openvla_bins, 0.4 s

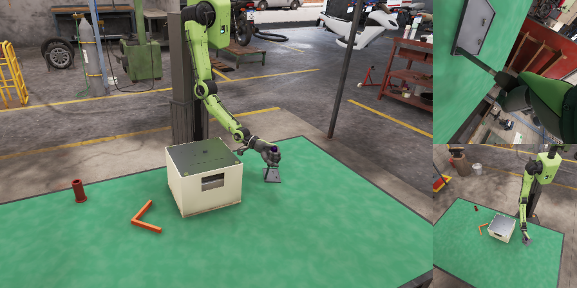R 261 89 1277, 24 62 -75, 95 0 30, 0, tips 35 64 103, 20 37 68, 5 36 67, -9 33 61. Base. Camera 846, 1 -87 -49

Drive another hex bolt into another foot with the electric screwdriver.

128 123 126 128 127 127 0 128 128 128 128 128 128 128 128 128 127 128 129 128 128 128
